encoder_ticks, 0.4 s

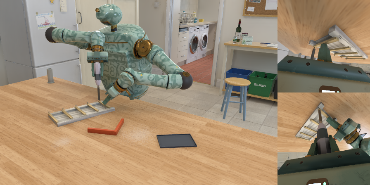R joints 122 3 -87 116 102 -94 106, 425 117 940, 40 34 -85, -64 77 0, 33. L joints 41 66 -35 131 106 -70 -9, 437 177 798, 15 -65 -74, 97 23 0, 0. Torso joints 168. Base. Camera 1323 1032 1286, -77 -55 -33, -58 81 1
3434,2083,1062,3371,3212,976,3249,33,2517,2803,1654,3544,3257,1246,1946,0,168,0,0,2048

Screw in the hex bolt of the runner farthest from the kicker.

3435,2078,1062,3358,3219,975,3240,23,2517,2802,1653,3543,3255,1245,1947,0,168,0,0,2048
